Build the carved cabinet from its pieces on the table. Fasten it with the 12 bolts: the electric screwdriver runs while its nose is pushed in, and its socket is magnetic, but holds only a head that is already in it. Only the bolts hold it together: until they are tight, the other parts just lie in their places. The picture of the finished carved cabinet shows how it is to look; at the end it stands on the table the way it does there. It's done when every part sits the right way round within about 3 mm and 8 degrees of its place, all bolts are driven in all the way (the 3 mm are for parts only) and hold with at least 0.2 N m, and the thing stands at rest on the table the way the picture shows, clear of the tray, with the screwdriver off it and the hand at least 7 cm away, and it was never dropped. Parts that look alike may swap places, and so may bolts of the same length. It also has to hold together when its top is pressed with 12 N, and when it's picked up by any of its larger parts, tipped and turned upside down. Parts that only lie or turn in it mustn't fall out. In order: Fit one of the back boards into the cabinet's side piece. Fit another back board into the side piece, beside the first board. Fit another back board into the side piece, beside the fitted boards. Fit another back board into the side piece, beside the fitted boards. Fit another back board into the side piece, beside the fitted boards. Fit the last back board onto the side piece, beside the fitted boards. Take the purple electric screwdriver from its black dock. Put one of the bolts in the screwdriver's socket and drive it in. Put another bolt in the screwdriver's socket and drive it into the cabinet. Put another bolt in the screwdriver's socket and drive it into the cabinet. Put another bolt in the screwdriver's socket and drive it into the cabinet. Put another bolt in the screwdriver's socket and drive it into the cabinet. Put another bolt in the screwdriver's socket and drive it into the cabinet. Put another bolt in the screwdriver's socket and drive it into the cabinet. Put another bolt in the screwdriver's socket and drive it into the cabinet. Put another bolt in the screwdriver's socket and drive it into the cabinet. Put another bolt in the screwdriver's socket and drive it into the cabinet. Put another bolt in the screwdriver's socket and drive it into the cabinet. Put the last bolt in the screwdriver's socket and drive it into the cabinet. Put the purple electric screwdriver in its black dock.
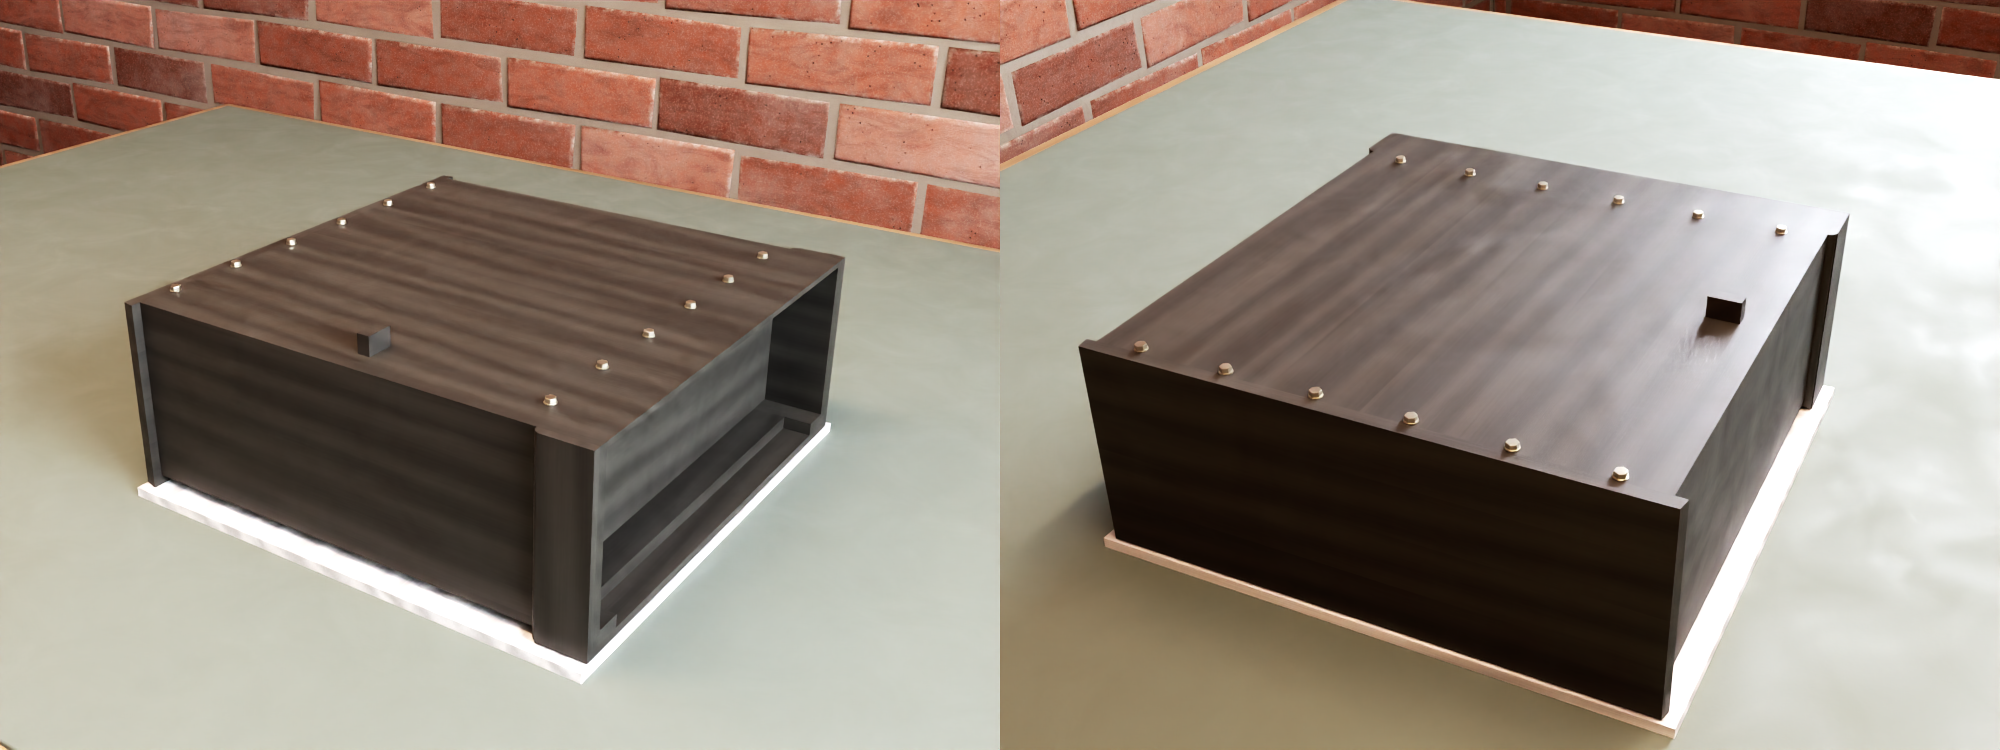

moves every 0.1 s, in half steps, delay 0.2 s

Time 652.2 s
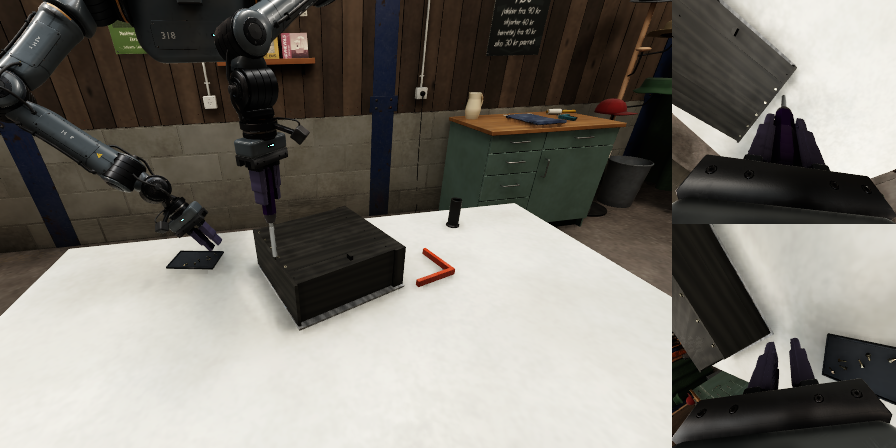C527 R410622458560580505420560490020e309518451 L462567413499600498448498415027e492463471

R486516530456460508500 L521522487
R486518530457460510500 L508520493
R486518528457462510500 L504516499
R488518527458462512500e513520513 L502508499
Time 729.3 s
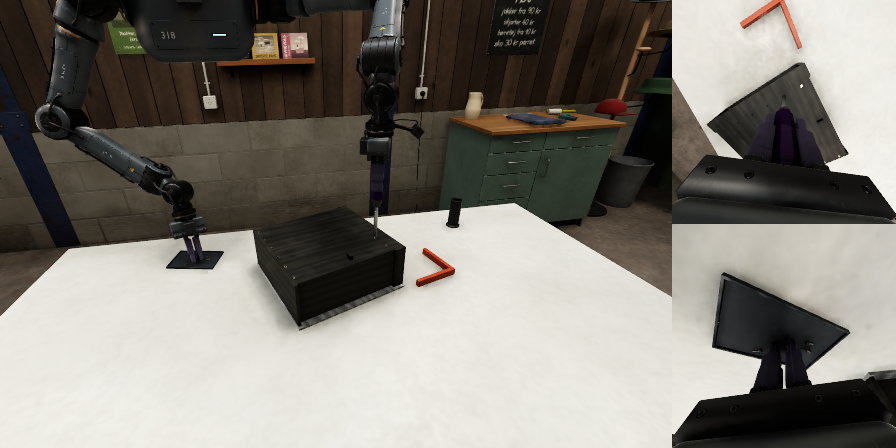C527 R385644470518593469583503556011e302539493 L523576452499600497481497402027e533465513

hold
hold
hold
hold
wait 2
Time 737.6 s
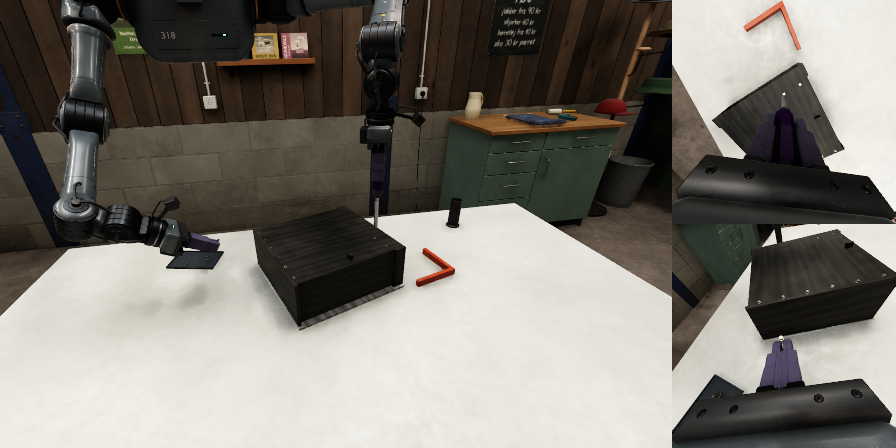C527 R420610439572555542550501413002e341535464 L523569452500600498481498402027e534462515

hold
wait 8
L487496498
L469494495e494492489
L447494492500498500500
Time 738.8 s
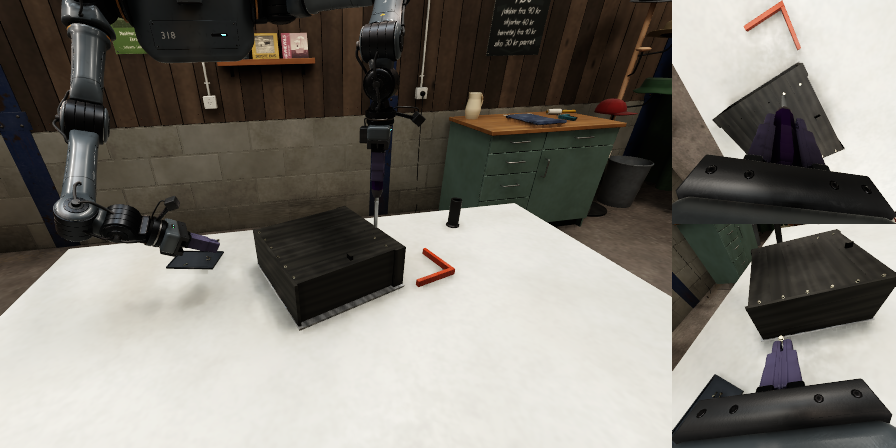C527 R420610439572555542550501413002e341535464 L523569452500600498481498402027e534462515

L428492492500494500500
L413492490500492500500
L403490487500490500500
L399490487501490502500e471498450
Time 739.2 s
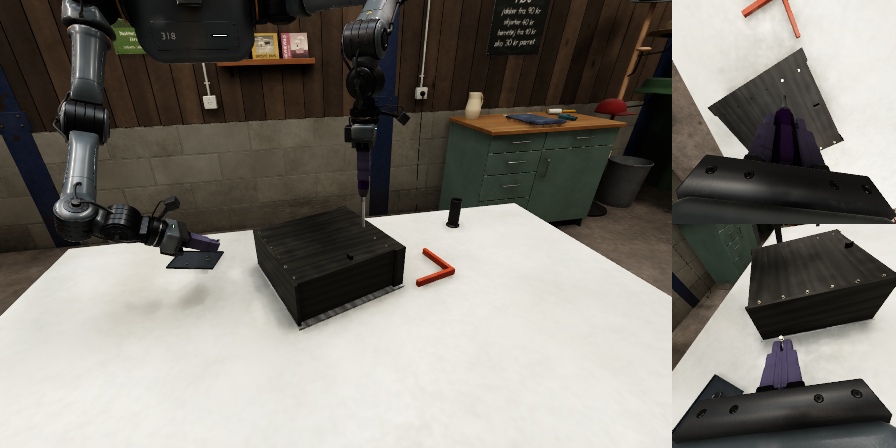C527 R420610439572555542550501413002e341535464 L515568450500600497482497402027e532461511

Re501496497 L399492487501488502500
L398492485500488500500e463502445
Re497510503 L396496490500488500500
L396494485500490500500
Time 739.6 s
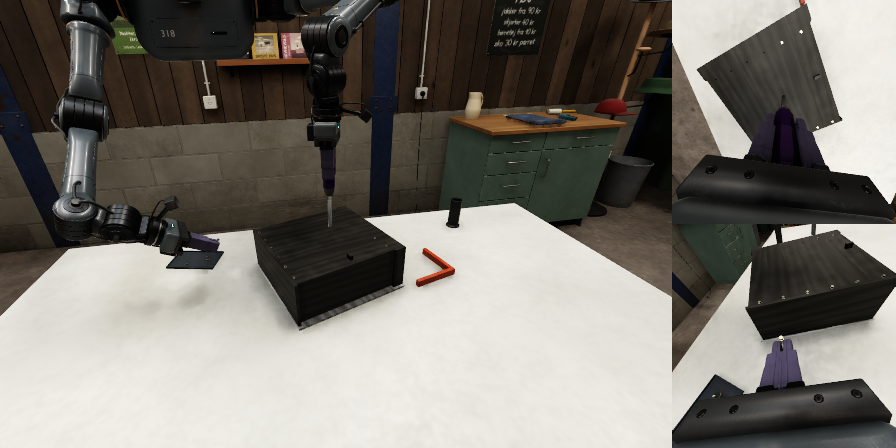C527 R420610438572555542550501413002e342534463 L490566447500600497492497400027e526462501

L399496487500490500500e447506441
Re499498498 L398492485500488500500
L396494485501488502500
L395498488501488502500
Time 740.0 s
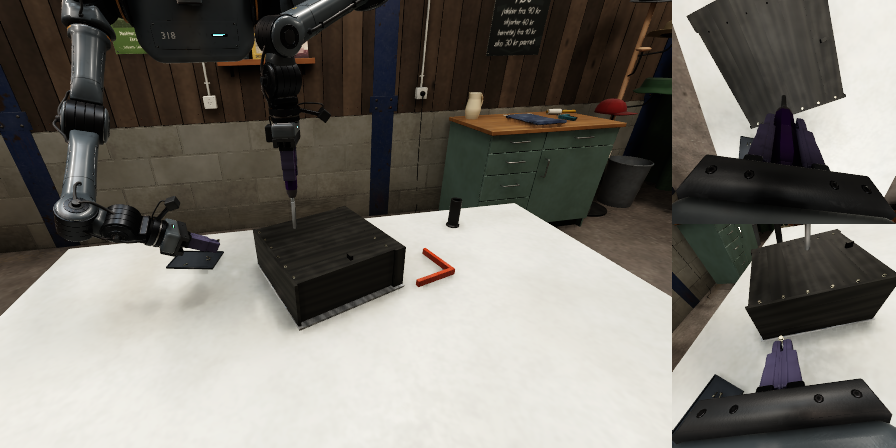C527 R419610439572555542550501413002e341534463 L467565444501600497500497400027e516463488

L397496487500488500500e426506448
L399498487500490500500
L399498487498490501500
L410500489
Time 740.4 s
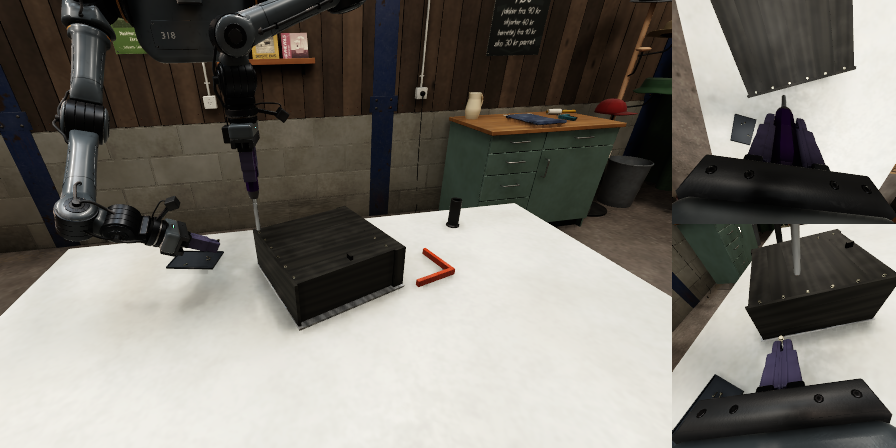C527 R420610439572555542550501413002e341535464 L447565441500600498509498400027e501466476

L425498491500496500500
L447502492
L467508496
L485506499
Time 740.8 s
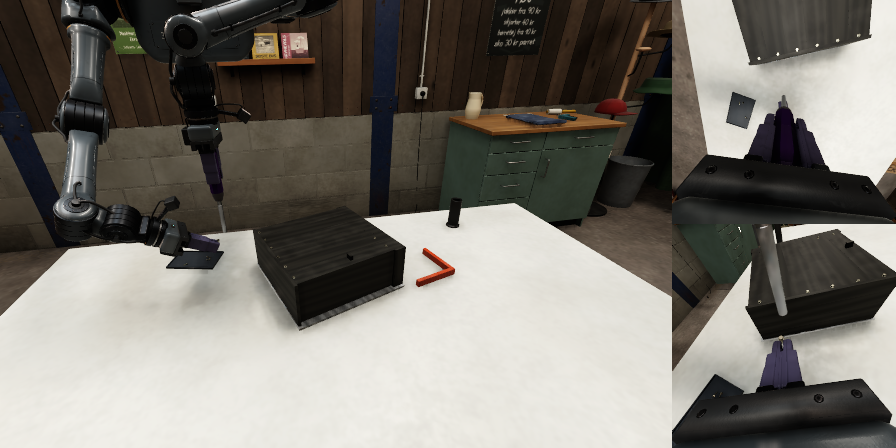C527 R419610439572555542550501413002e341535464 L424565438501600498515498401027e485469468

hold
hold
hold
hold
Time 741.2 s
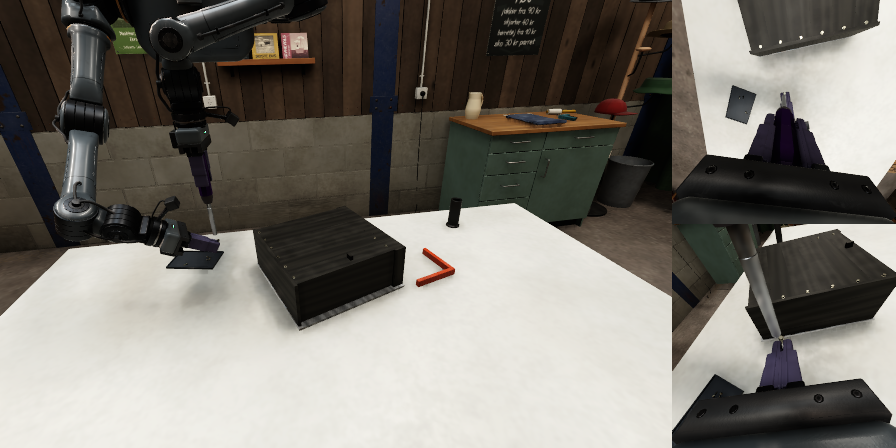C527 R420610439572555542550501413002e341535464 L419566437500600498515498401027e480470467

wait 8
L502504499500498500500
L504508499
L504510501500496500500
L504508501500496500500
L504506501500496500500e500498500
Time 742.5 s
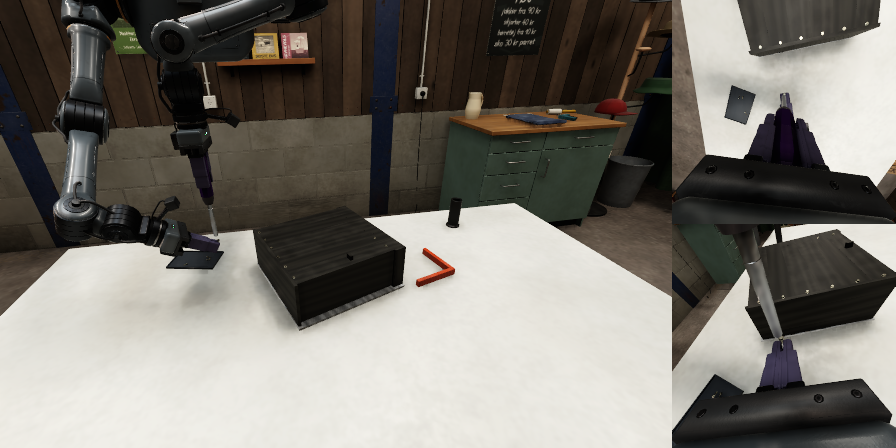C527 R420610439572555542550501413002e341535464 L420567437500600498516498401027e481471467

Re502500499 L502506499500496500500
L499504498
L501504502
L500502500
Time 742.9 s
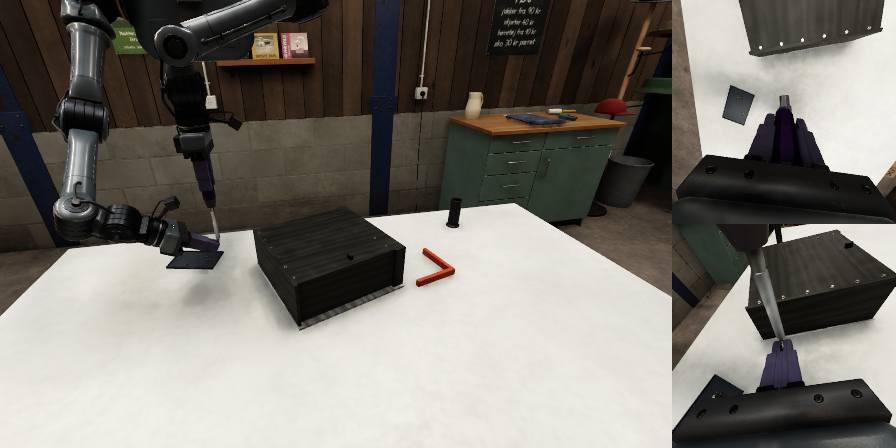C527 R420610439572555542550501413002e341534463 L421569437501600498520497402027e481471467

hold
L500502500
hold
hold
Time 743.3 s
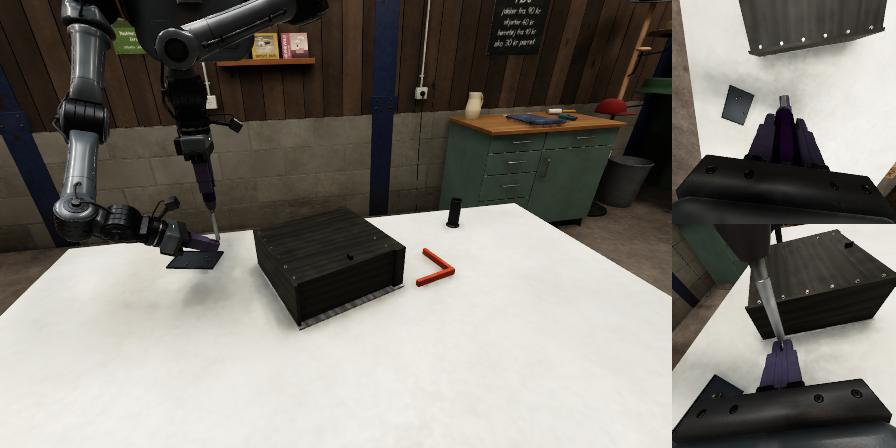C527 R420610439572555542550501413002e341535464 L421570437501600498520498402027e481472467

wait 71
R500500500500500500515
R500500500500500500509
hold
hold
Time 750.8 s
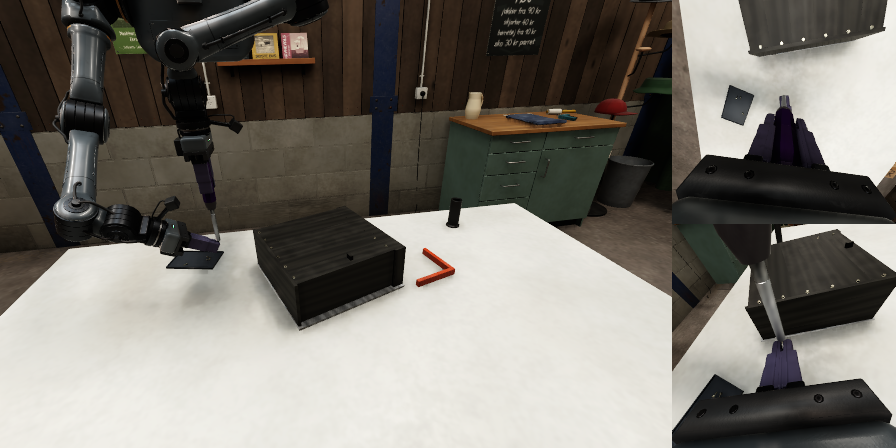C527 R420610439572555542550501413002e341535464 L421570437501600498520497402027e481472467

L500496500
L500486500
L504478499
L513478502
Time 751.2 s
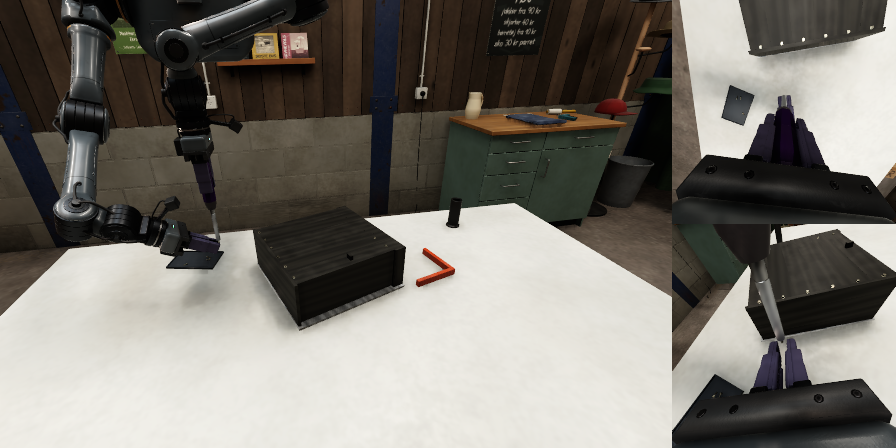C527 R420610439572555542550501413011e341535464 L421570438501600498520498402027e481472467

R498502501 L528484508
R487508513497500505500 L550490513
R474518525493498511500 L571494517e561486525
R460532538486496521500e450536565 L585498523
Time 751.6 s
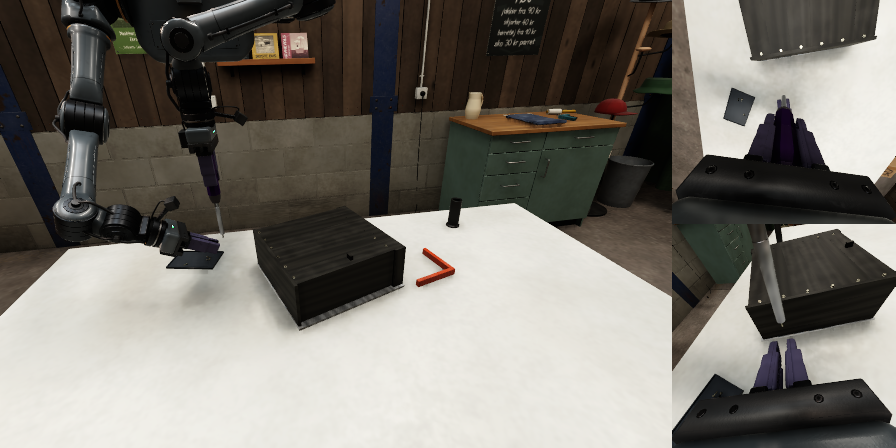C527 R419610439572555542550501413011e341535464 L425566439501600497520497402027e485470468

R449540544476496535509 L593500522e579488542
R438544554471496545500 L597500527
R435544553467494548500 L598496525
R434546551465492549500 L598502525
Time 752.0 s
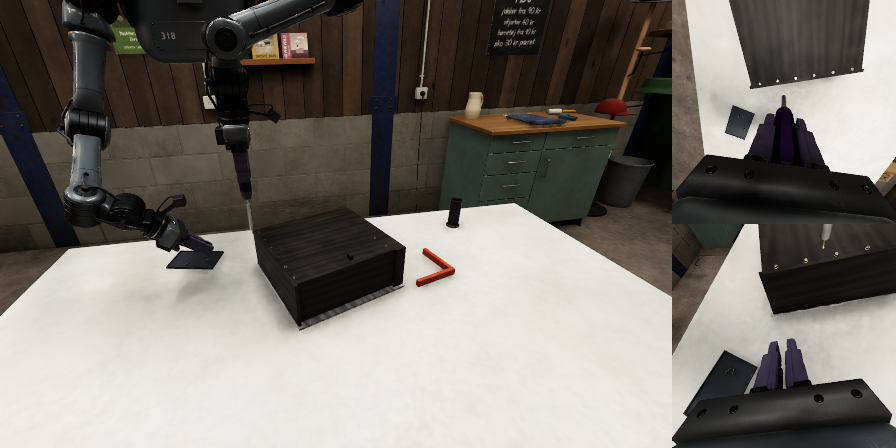C527 R409618448557575535552500415011e330542477 L445566444500600498520498402027e501468476

R433544553468492550500e465514574 L598502523
R433544551469492552500e481514584 L598502523e560488561
R436542550472490549500e477506573 L598500525
R445542545479492538500e469496546 L597500525
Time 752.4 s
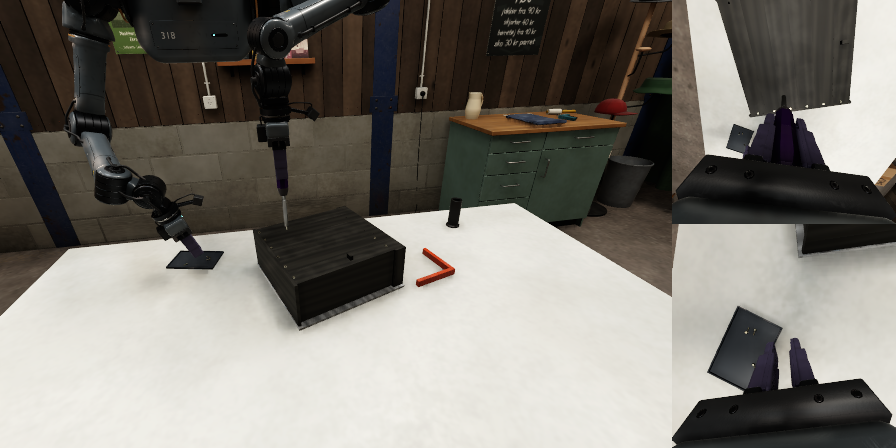C527 R393629459522597515558499418020e319545494 L467566449500600498520498402027e517466489

R454542534487496523500 L597500525
R473538519493498511500 L596500524
R489530504 L595502522
R499516498 L597504521e528494560
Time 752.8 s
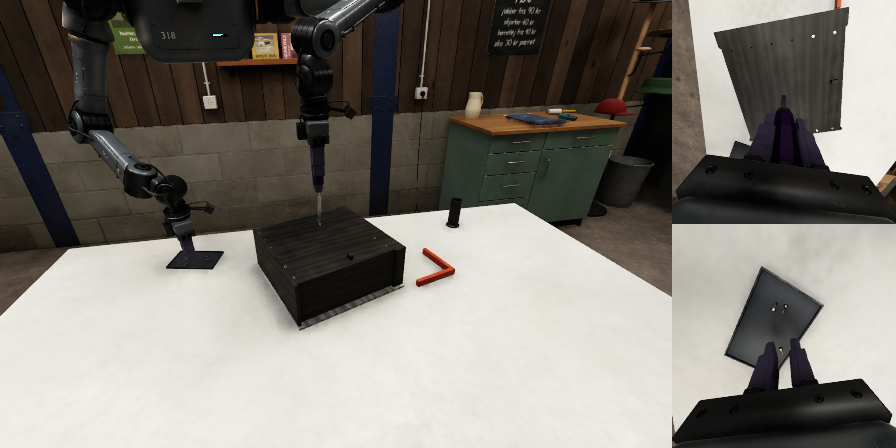C527 R381638468497600501561503421020e313545504 L489566456500600498520498402027e528464505

R499506498500500500500 L593506522
L582510520
L564518515
L536524507
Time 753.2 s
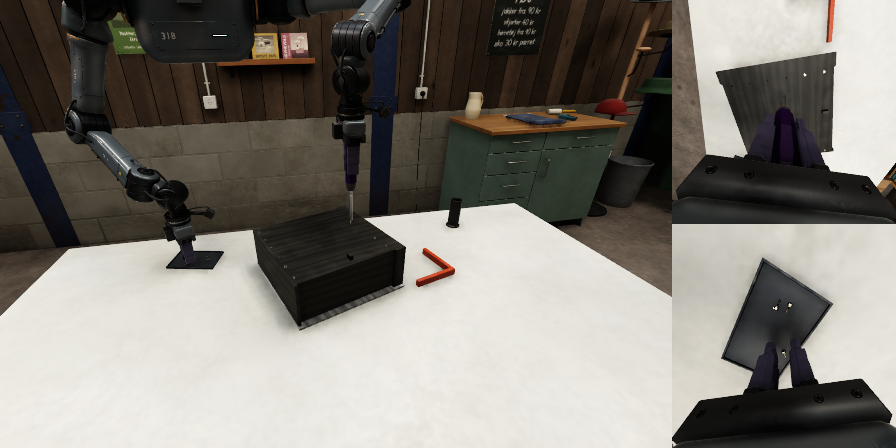C527 R381641468496600501561503421020e312545502 L509568461500600498520498402027e535463519

L513524502
L502514499
hold
hold
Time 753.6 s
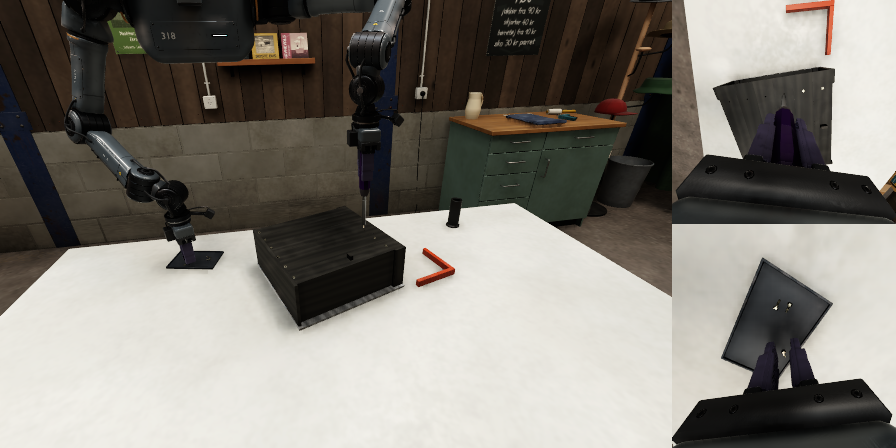C527 R381641468496600501561503421020e312545502 L516573462501600498520498402027e536466523

hold
hold
hold
hold
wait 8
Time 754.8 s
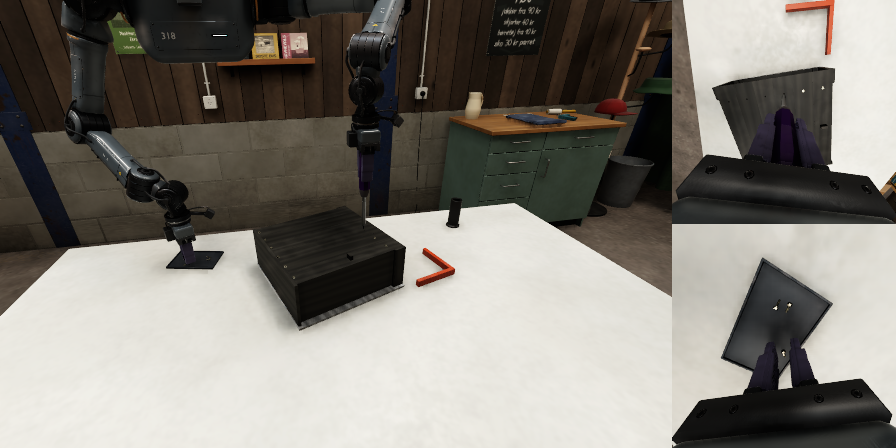C527 R381641468496600501561503421020e312545502 L516573462501600498520498402027e536466522

hold
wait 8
R500500500500500500492
R501500502500498500500 L500500500
R499502503500496500500 L503502501
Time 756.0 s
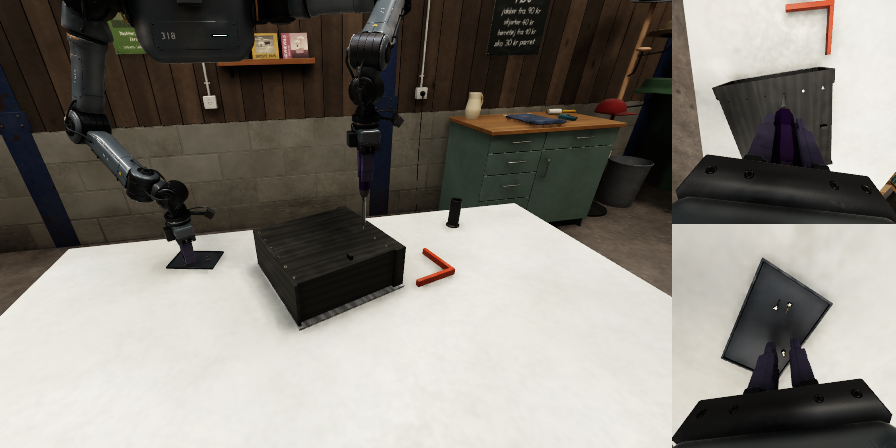C527 R381641468496600501561503421020e312545502 L516573462501600498520498402027e536466522

R498504501500494500500 L504504501
R498506501500492500500 L504504501
R498506501500494500500 L503502501
R498508501500496500500 L503502501
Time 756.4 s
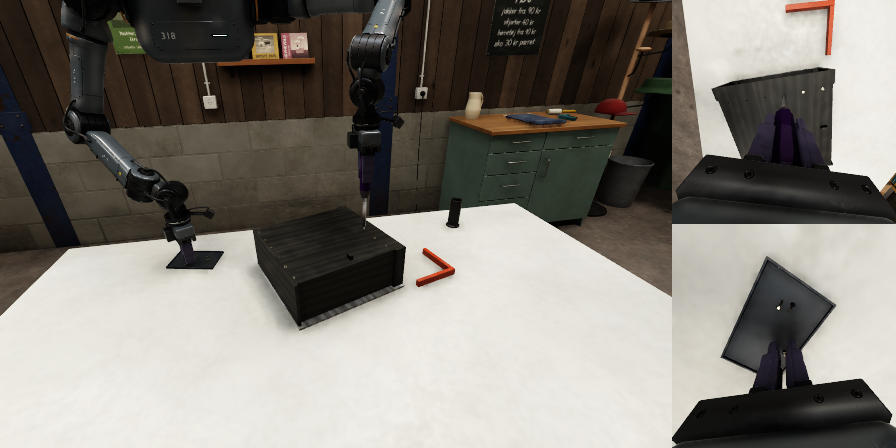C527 R381642469496600501564503423012e312545502 L517574462501600498520498402027e536466522

R501508502 L501504502
R501506502 L500502500
R500506500 L500502500
R502506499 L501502497
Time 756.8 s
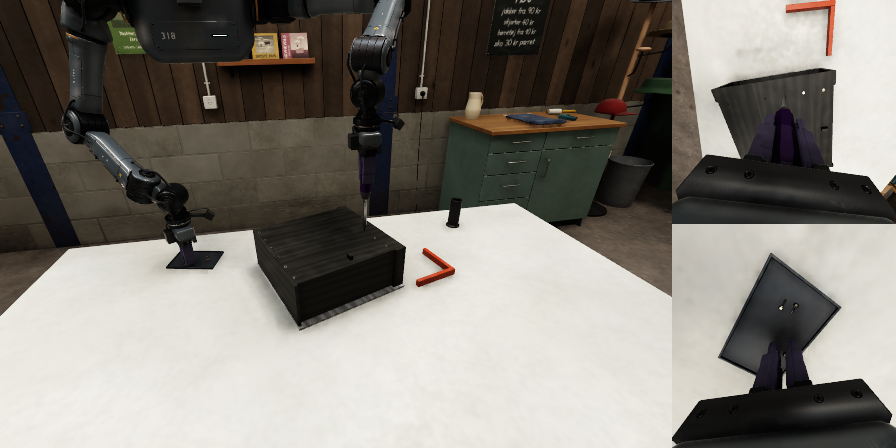C527 R380643469496600501566503425012e311545501 L517575463501600498520498402027e536467522

R502504499 L500502500
R500504500 L500502500
hold
hold
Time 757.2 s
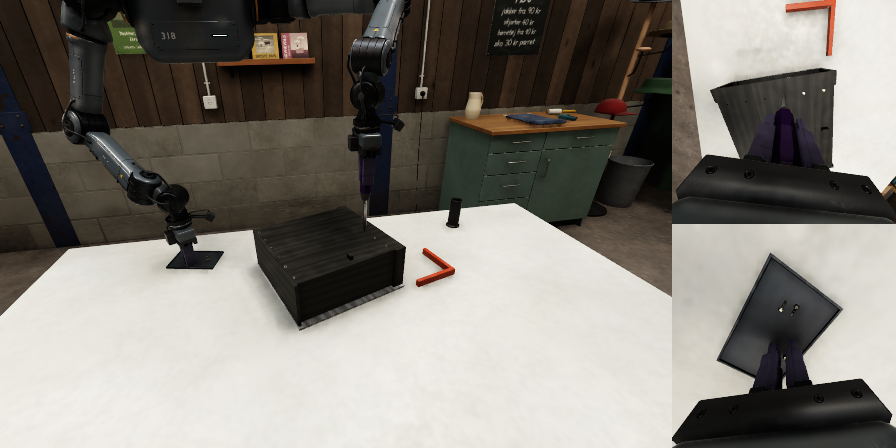C527 R380645469496600501566503425012e312545500 L517576462501600498520498402027e536467522

hold
R500502500
hold
R500502500501500502495
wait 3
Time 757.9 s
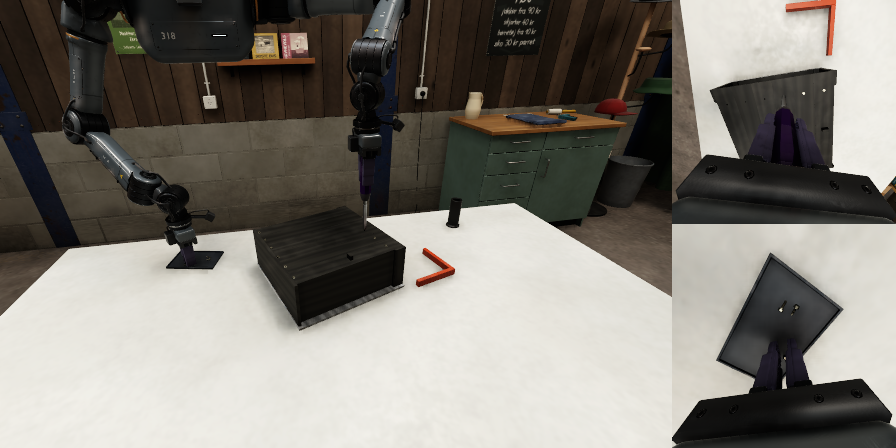C527 R380645469496600501566503425012e312545500 L517576462501600498520498402027e536467522

hold
R498500501
hold
hold
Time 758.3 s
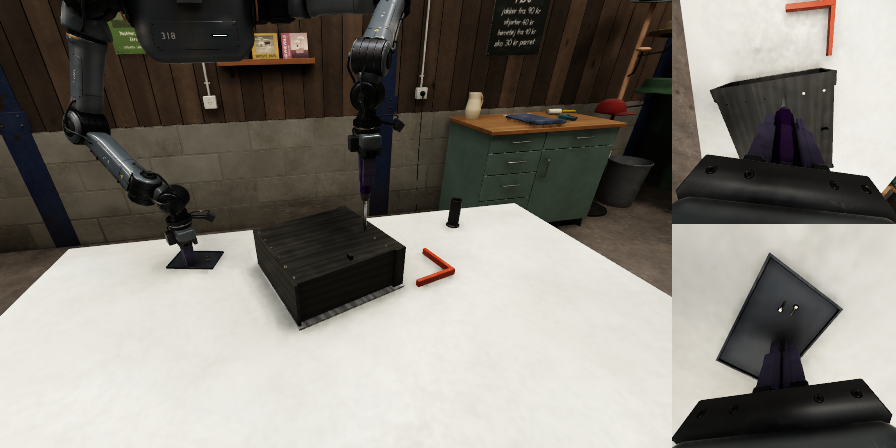C527 R380645469496600501566503425006e312545500 L517576462501600498520498402027e536467522

hold
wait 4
R501496502 L502500499
R501486504 L502502499
R502482506 L500506500
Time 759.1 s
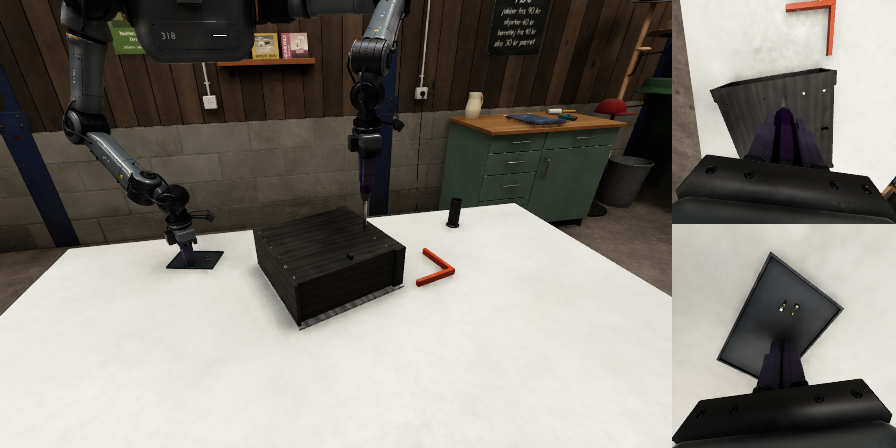C527 R380644469496600501566503425006e312545500 L517576462501600498520498402027e536467522

R503492510 L499508498
R502502512 L500508500
R501506508 L500510500
R501508502 L501510502
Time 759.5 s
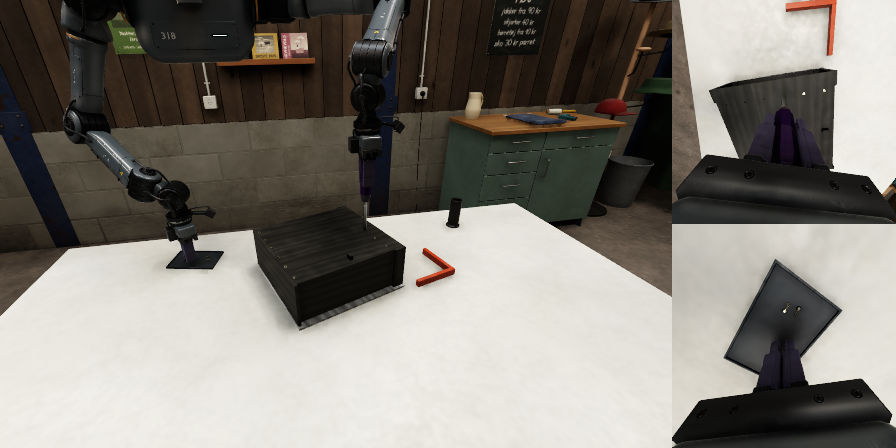C527 R381642471496600501566503425006e311545502 L517577462500600498520498402027e536467521

R499508498
R500506500 L501508502
R499506503
hold
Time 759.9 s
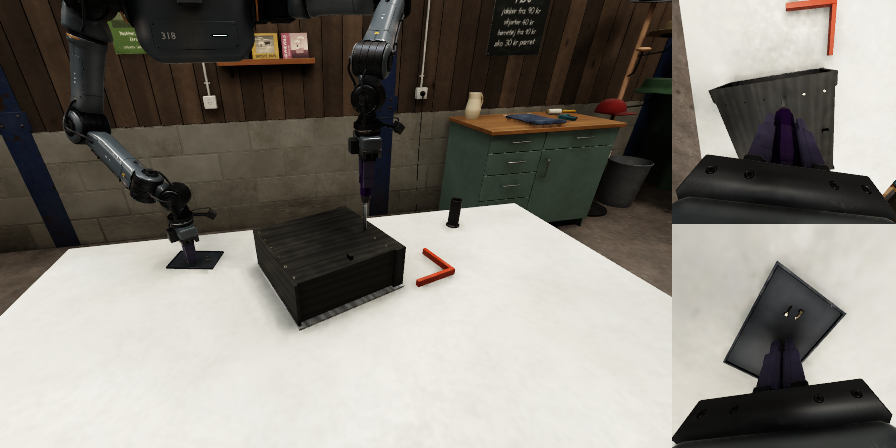C527 R381644471496600501566503425006e312545501 L517577462500600498520498402027e536468521

hold
R498500501500500500505
hold
hold
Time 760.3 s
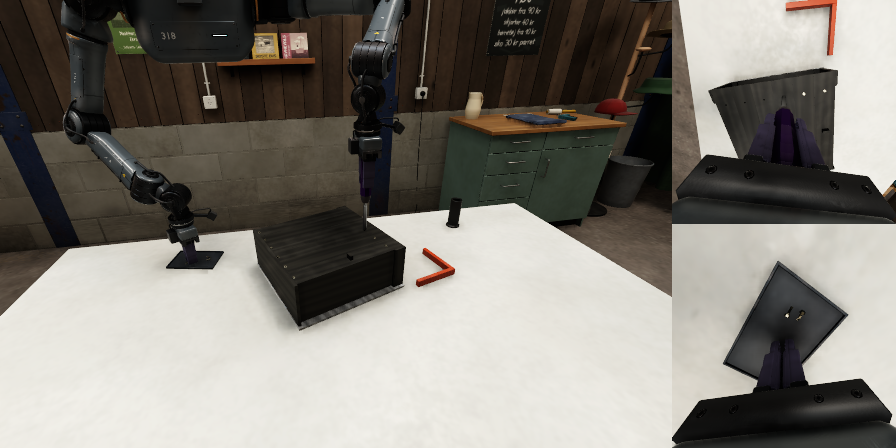C527 R381644471496600501566503425006e312545501 L517578462500600498520498402027e536468521

R500500500
hold
hold
R500498500
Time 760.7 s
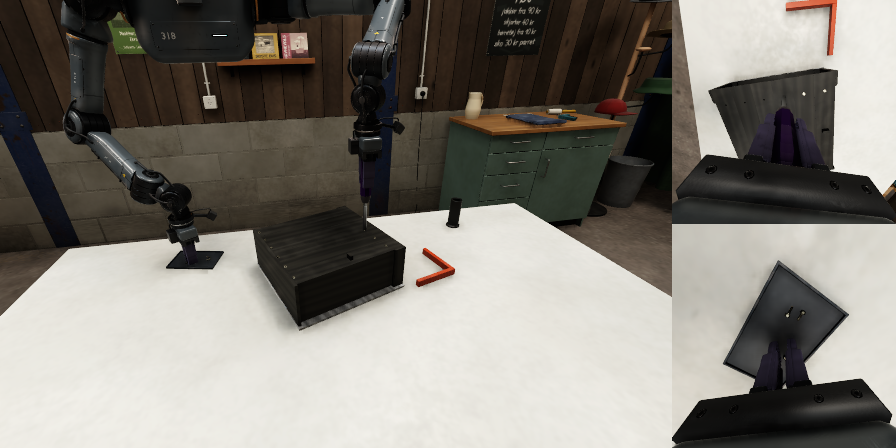C527 R381645472496600501566503425011e312545501 L517578462500600498520498402027e536468521

R500494500 L501508502
R498492501
R497488499
R497488499
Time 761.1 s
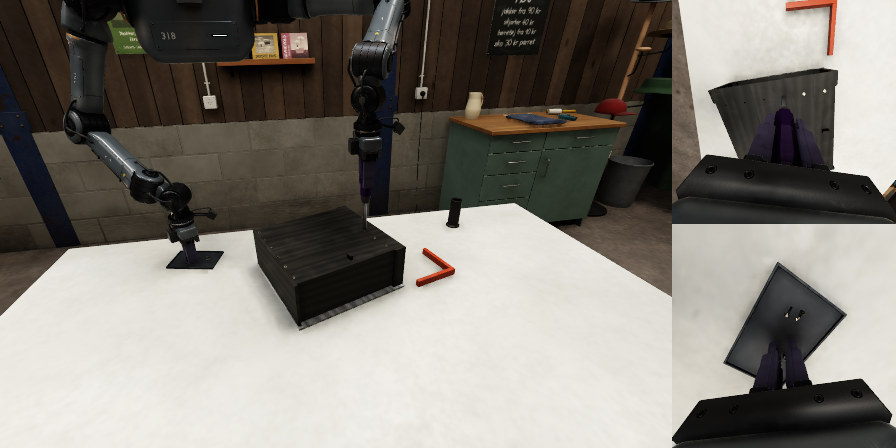C527 R381644471496600501566503425011e312545502 L517578462500600498520498402027e536468521

R500488500 L500508500
R500490500
hold
hold
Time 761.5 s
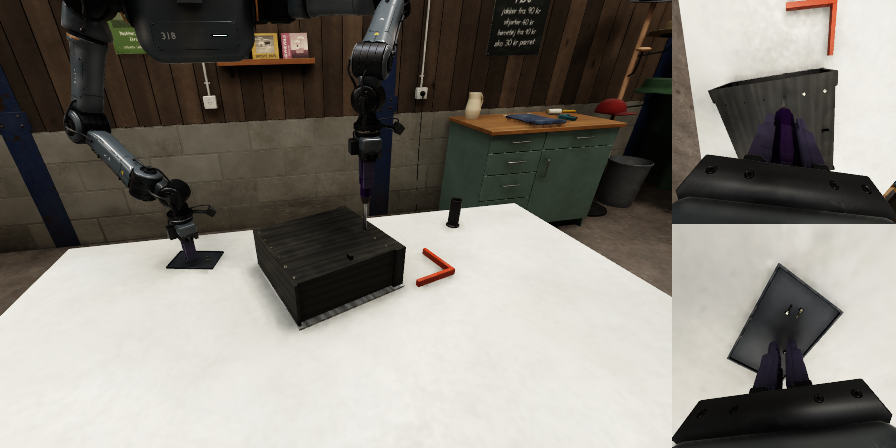C527 R381641472496600501566503425011e311545503 L517578462500600498520498402027e536468521

hold
hold
L501508502
hold
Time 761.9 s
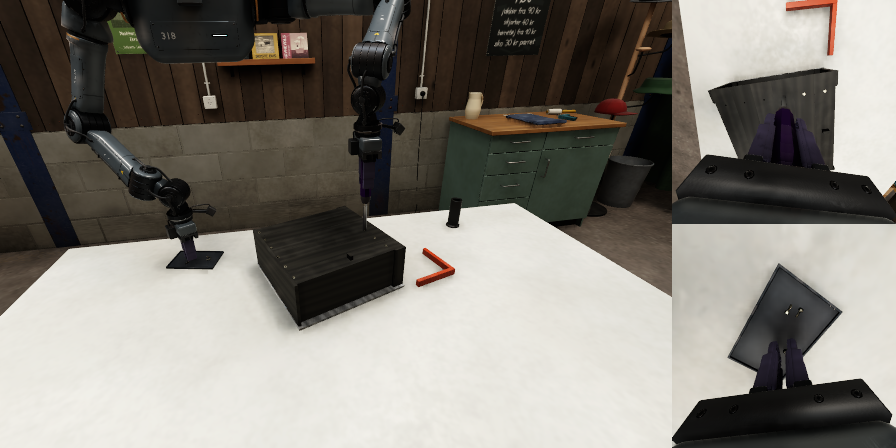C527 R381641471496600501566503425011e311545503 L517578462500600498520498402027e536468521

hold
hold
hold
R498500501
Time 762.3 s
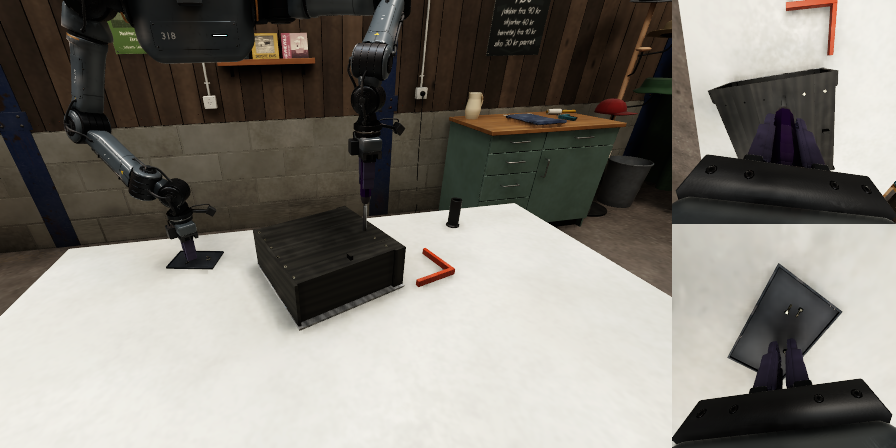C527 R381641471496600501566503425011e311545503 L517578462500600498520498402027e536468521

L499508503
hold
hold
hold
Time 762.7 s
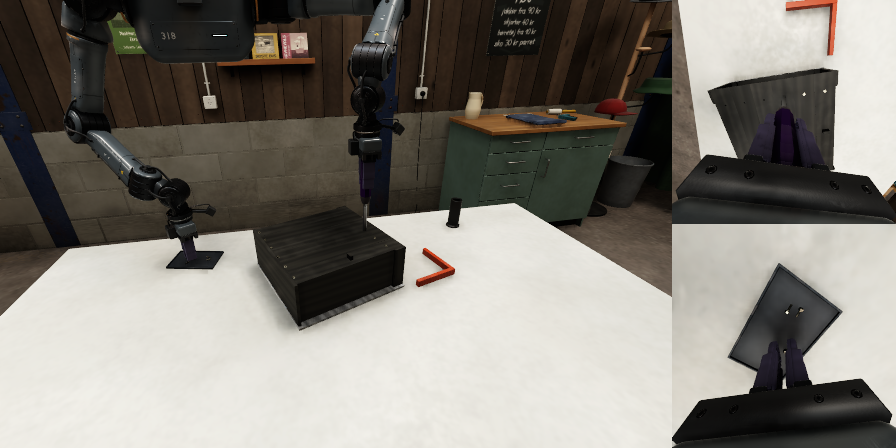C527 R381641471496600501566503425011e311545503 L517578462500600498520498402027e536468521

hold
hold
hold
hold
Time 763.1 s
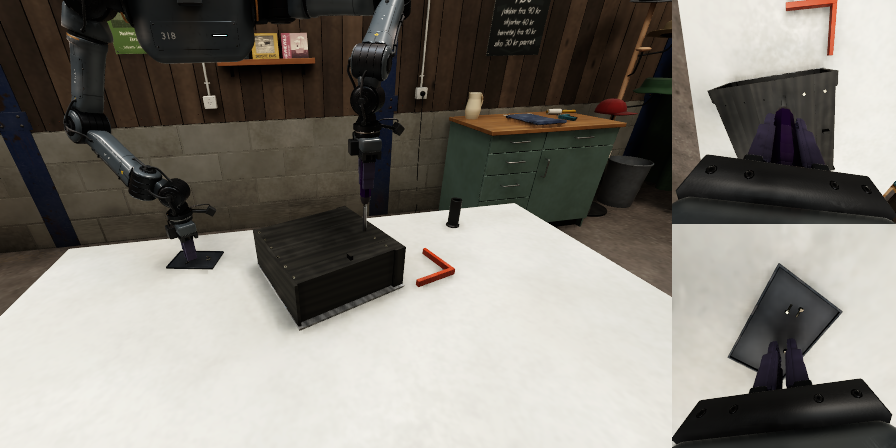C527 R381641471496600501566503425011e311545503 L517578462500600498520498402027e536468521

L500508500
hold
hold
hold
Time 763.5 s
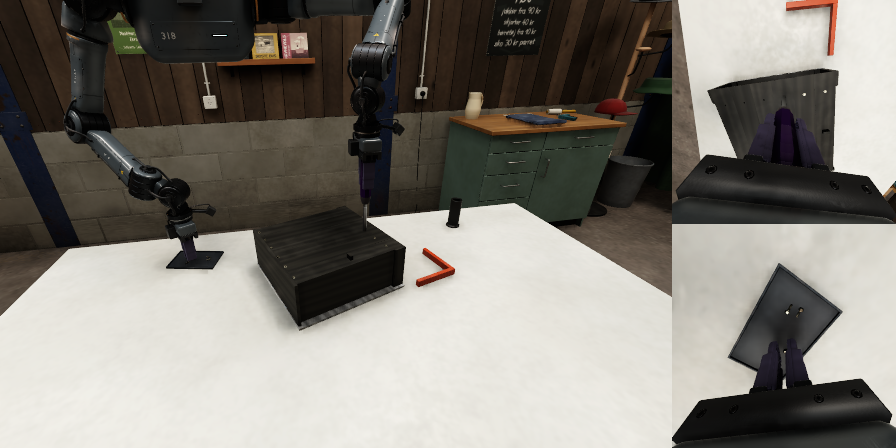C527 R381641471496600501566503425011e311545503 L517579462500600498520498402027e536468521

hold
hold
L501508502
hold
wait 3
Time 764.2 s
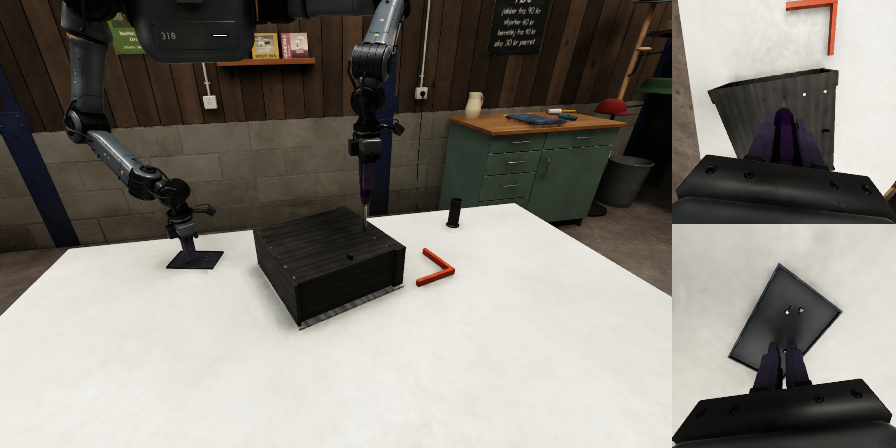C527 R381641471496600501566503425011e311545503 L517579462500600498520498402027e536468521

hold
L501504502
L501498502
L501496502e500492500
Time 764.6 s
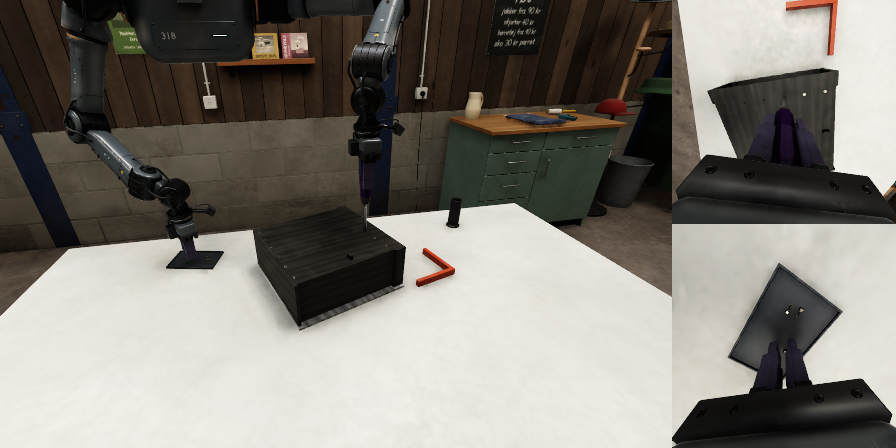C527 R381641471496600501566503425011e311545503 L517579462500600498520498402027e536468521

Re498498494 L500492500
L500486500
L500478500
L502474499
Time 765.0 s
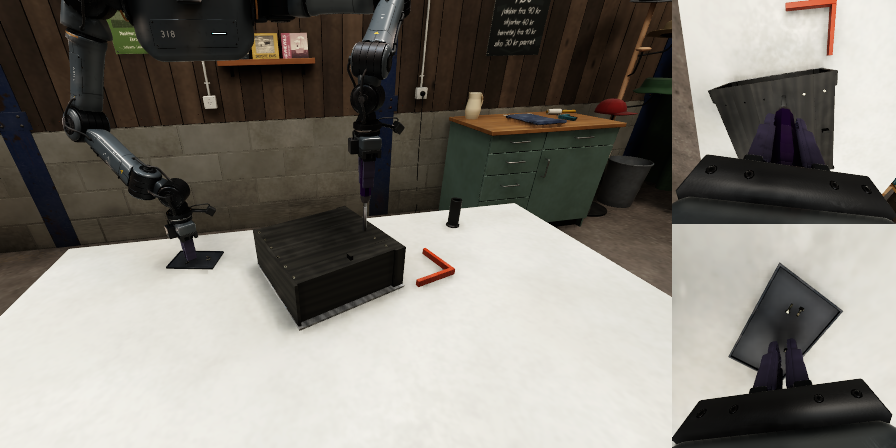C527 R380641472496600501566504425011e311544502 L517578462500600498520498402027e536467521

L501478497
L499478498e501486502
L500480500
L500484500
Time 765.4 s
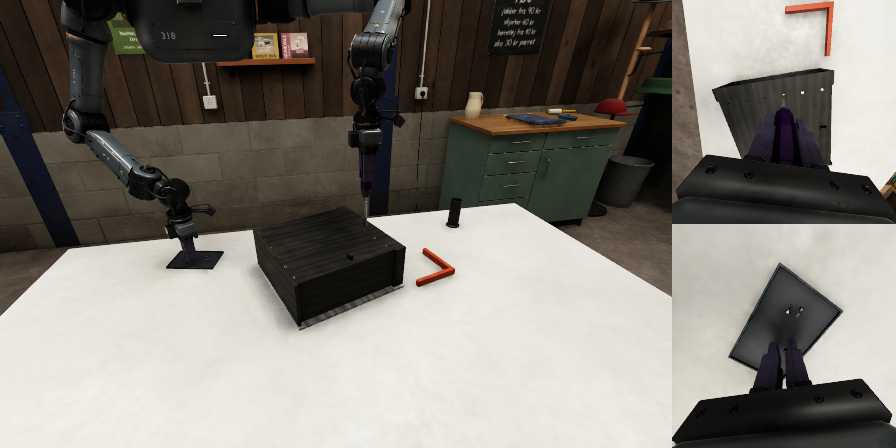C527 R380641472496600501566504425011e311544502 L517573462501600498520497402027e536466523

L500490500
L500492500
L500494500
hold
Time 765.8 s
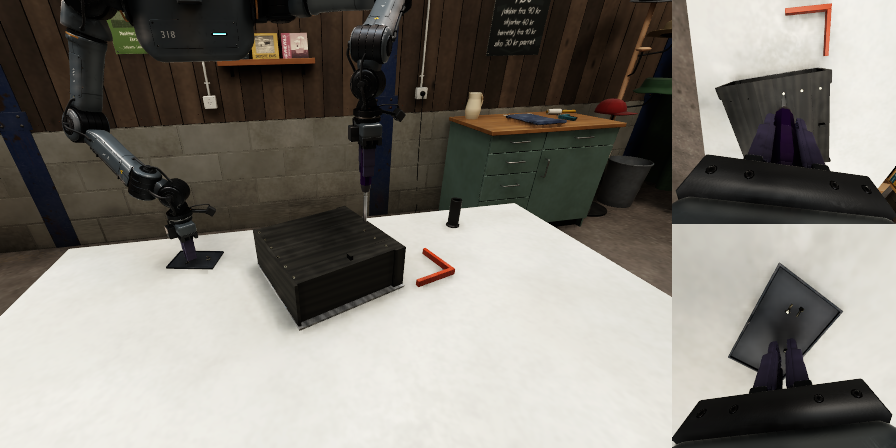C527 R381641471496600501566503425011e311544502 L517570462501600498520497402027e537464524

hold
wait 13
R500492500500500500508
R499474498498500501500
R493468492490500509500
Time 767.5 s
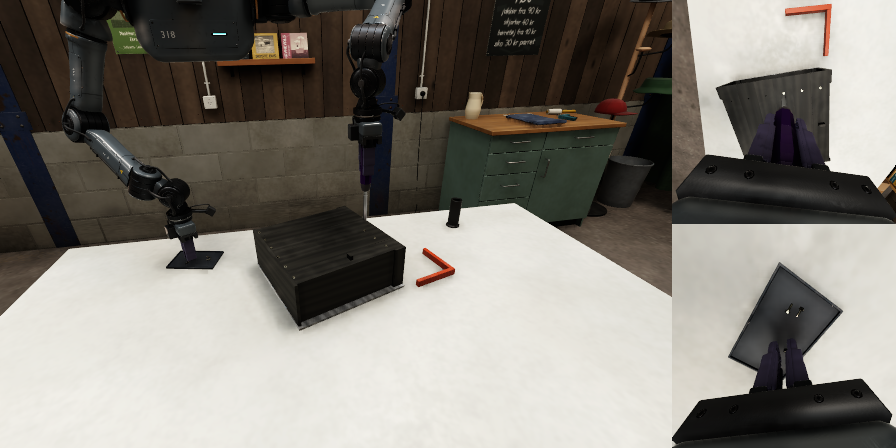C527 R380641471496600501566503425011e311544502 L517569462501600498520498402027e537464524

R482474483479498526500
R477488480473500532500
R479506480474500530500
R481520485480500523500
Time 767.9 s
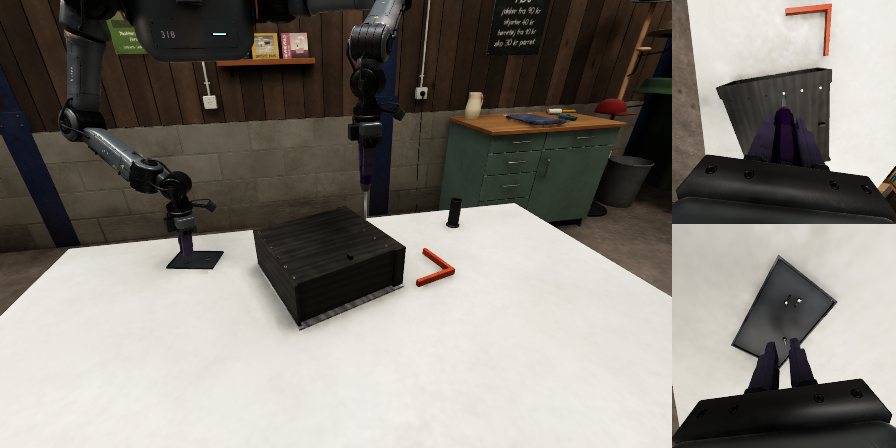C527 R378635470487599492566503425019e309543500 L517569462501600498520498402027e537464524

R491524490491500511500
R497520499
R500510500500500500500
hold
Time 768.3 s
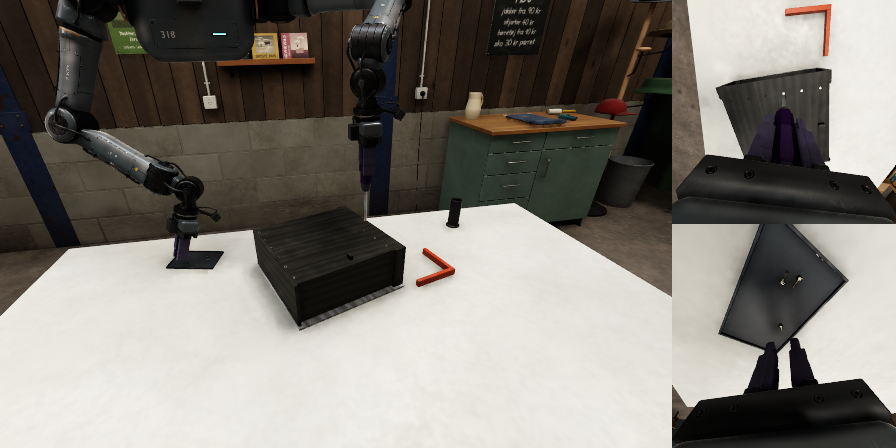C527 R375638466471593478566503425019e312541488 L517569462501600498520498402027e537464524

hold
hold
hold
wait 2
R500500500500500500491
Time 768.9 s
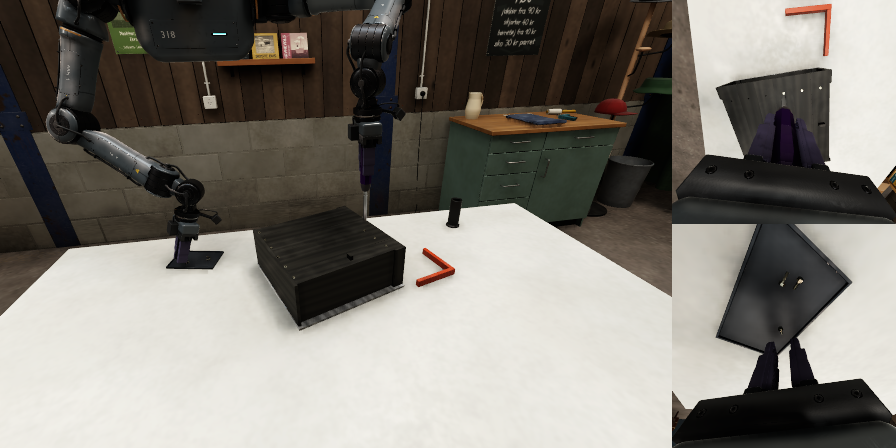C527 R374640466471593478566503425019e313542488 L517569462501600498520498402027e537464524

R501502502
R501504502500502500500
R501506502500504500500
R500506500
R500506500500502500500
R502508499500502500500
